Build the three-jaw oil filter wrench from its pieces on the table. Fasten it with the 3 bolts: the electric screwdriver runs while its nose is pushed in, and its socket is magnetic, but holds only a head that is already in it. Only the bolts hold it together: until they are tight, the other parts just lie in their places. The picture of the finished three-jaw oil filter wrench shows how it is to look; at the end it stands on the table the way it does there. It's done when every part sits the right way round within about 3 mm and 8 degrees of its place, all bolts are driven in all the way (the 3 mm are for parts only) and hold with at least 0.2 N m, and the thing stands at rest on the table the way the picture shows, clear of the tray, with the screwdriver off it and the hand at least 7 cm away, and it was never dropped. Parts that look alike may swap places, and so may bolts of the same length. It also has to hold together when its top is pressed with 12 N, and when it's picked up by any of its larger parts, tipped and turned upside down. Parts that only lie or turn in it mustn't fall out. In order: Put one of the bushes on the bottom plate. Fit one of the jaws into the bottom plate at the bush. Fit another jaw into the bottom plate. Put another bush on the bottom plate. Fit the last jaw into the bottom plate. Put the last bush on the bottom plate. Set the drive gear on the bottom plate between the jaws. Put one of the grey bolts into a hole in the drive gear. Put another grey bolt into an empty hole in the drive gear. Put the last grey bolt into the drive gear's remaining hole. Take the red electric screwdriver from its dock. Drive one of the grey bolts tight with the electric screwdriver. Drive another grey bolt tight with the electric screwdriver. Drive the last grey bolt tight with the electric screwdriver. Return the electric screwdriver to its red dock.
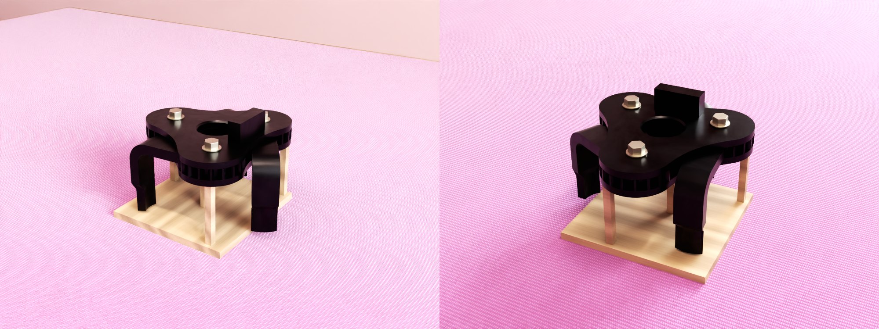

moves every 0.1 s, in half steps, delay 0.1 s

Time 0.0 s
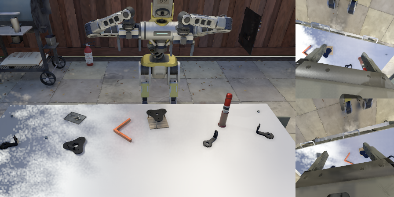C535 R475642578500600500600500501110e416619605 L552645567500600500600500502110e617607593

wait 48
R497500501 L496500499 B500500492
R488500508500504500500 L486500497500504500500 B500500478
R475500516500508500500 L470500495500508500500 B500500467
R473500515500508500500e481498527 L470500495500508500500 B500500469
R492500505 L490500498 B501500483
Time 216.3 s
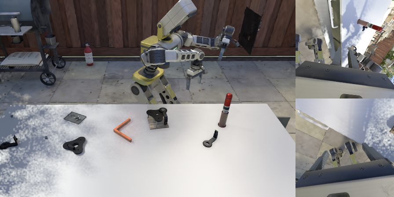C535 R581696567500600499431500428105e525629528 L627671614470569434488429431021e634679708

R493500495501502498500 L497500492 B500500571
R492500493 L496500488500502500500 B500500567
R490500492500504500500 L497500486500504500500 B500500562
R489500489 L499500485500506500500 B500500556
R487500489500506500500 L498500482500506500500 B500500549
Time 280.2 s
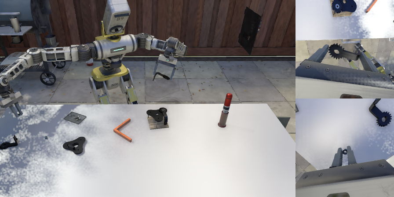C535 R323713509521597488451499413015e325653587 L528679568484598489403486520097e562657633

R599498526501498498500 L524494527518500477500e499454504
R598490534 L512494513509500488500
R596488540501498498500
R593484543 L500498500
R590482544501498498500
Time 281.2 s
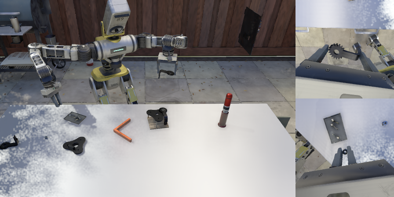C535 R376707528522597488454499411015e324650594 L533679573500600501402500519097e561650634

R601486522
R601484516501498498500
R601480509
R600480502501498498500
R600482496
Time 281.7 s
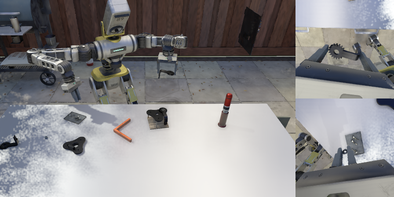C535 R404702533522597489456500410015e331656573 L533679573500600500402500519097e561650634

R600482492500498500500
R601482490
R601484488498498499500e588520412
R603484484498496499500
R600484485
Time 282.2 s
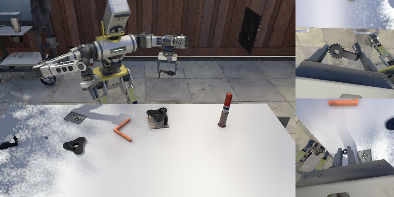C535 R432697530523597489458499409015e354664547 L533679573500600501402499519097e561650634

R600482485501498498500
R600480485e598496452
R600482485500498500500
R600484485498496499500
R602486486
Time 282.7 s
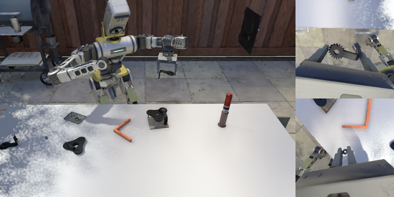C535 R460692526523597490459500409015e382663534 L533679573500600500402499519097e561651634

R602492486
R602496486500498500500
R602504486
R602512486499498497500
R600526485499496497500
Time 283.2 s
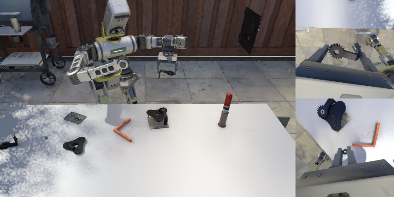C535 R488691522523597490461500408015e410660534 L533679573500600500402500519097e561651634

R594542485
R573558488499498497500
R547570490
R523562492
R508544495
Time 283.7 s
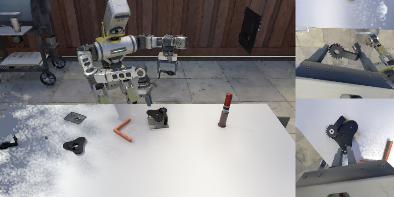C535 R508705520523597491463500407015e425665539 L533679573500600500402499519097e561651634

R501522498
hold
R498502499
hold
hold
hold
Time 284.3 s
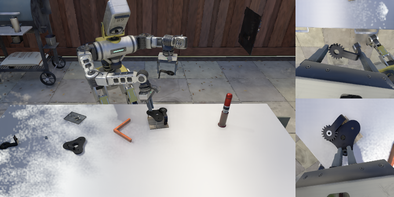C535 R508709519524597490463500407015e425667539 L533679573500600500402499519097e561651634

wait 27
R497504501
R496512500
R494518500
R496518500
R499514502
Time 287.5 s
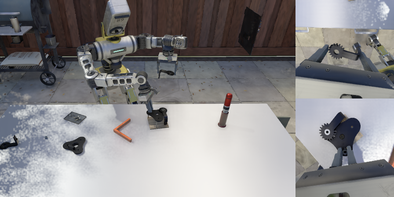C535 R507712519524597490463500407015e424669538 L533679573500600500402499519097e561651634

hold
hold
hold
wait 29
R500500500500500500515
R500500500500500500509
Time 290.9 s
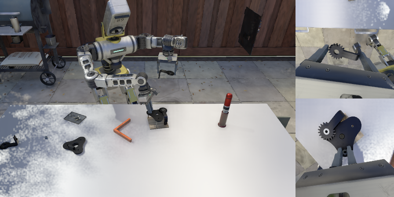C535 R507713519524597490463500407020e424669538 L533679573500600500402499519097e561651634

hold
hold
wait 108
R500498500 L500498500500502500500
R500488500 L496502494500510500500e498492499
R497474501 L493506484499520502500e497482497
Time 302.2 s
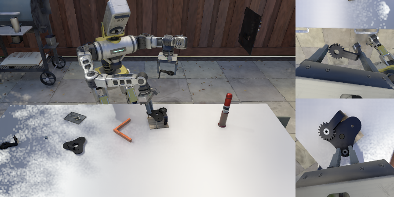C535 R507712519524597490463500407024e424669538 L532679573499600501403499522097e561651633

R480460503501500503500 L486510471497536501500e491474490
R457450507502500507500 L480516458495552502500e486472482
R429456511503500510500 L476520446494568504500
R408466516506500513500 L474518440492580503500
R395480517507500516500 L471522437491584501500e473510453
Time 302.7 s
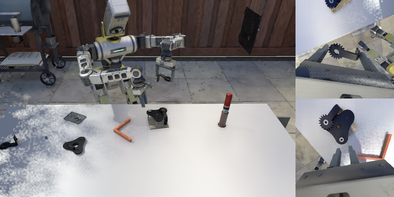C535 R493701522518598492463499407024e413664535 L527684561496600498428499570097e557647626

R392488518505500515500 L470522435491584501500
R390492517505500515500 L469522436491582501500
R393490516507500516500 L468522438489582500500
R401492517507500516500e426478501 L468522438487584499500
R414492516506500513500 L470522439487584499500
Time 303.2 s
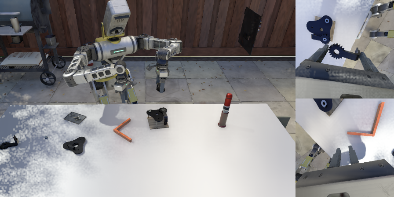C535 R464698526505600497463499407024e392662533 L519690543491599494499506600097e548650613

R438494510505500510500e453480505 L470522439487584499500
R462500504 L470524439487582499500e453522456
R482500502e487490501 L474520445486572497500
L478518453488562498500
L485504466490544498500
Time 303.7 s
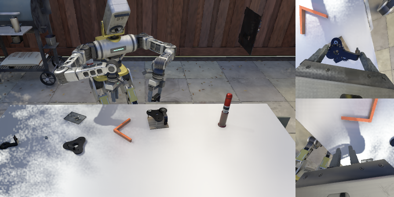C535 R454697528500600499463499407024e384658534 L511696527486599490565516574097e536654602

L493506480494526498500
L497504490
L499500497500504500500
L500498500
hold
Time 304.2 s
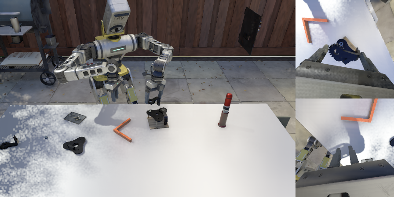C535 R454697528500600499463499407024e384659534 L510697525486598490574518565097e533654600

hold
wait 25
L498504499498498499500
L494512500
L494528500
L496542500501500498500
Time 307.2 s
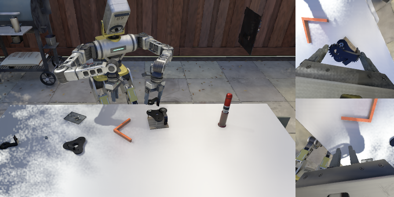C535 R454697528500600499463499407024e384659534 L509700525486598489573518566097e533656600

L498550499
L501550498
L501540498
L500526500
L500510500
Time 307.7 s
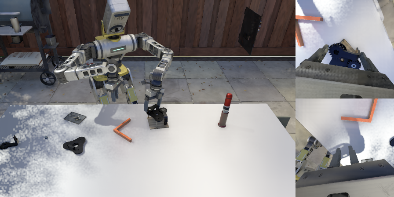C535 R455697528500600499463499407024e384659534 L509712524487599489573517566097e533662600

hold
hold
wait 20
L499500502499498502500
L499502504
L499502502499500502500
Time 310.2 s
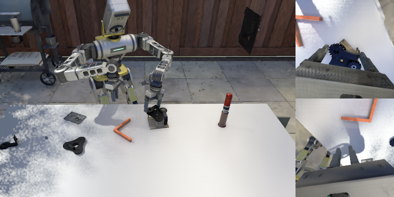C535 R454697528500600499463499407024e384659534 L509713525486598489573518567097e534662601

L500502500
L501504498
L501506498
L501506498
L503504499
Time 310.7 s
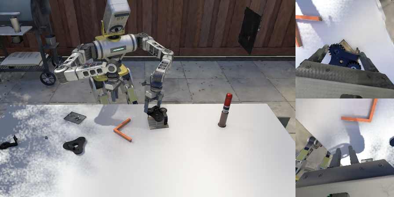C535 R455697528500600499463499407024e384659534 L509714524486598489573518566097e534663601

L503504499
L501504498
hold
L500502500
hold
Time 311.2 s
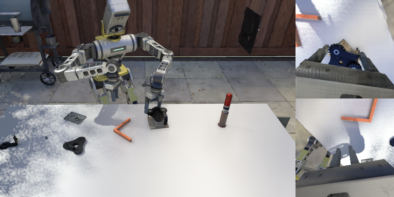C535 R454697528500600499463499407024e384659534 L509715524486598488573518566097e534663600

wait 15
L500502500500500500514
L500502500500500500508
hold
L500498500
hold
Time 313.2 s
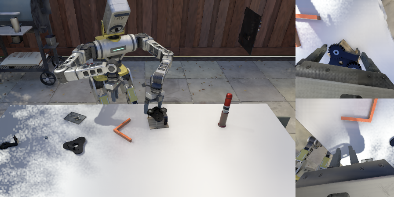C535 R454697528500600499463499407024e384659534 L509716524486598489573518566105e534663600

hold
hold
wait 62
L500494500
L500482500
L498468499
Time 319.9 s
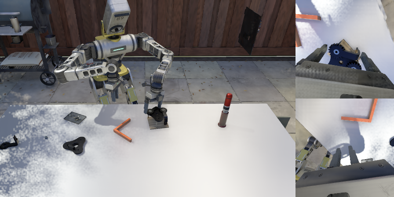C535 R455697528500600499463499407024e384659534 L509714524486598489573518566105e534663600

L497456501
L497446501
L500436500
L500442500
L500460500
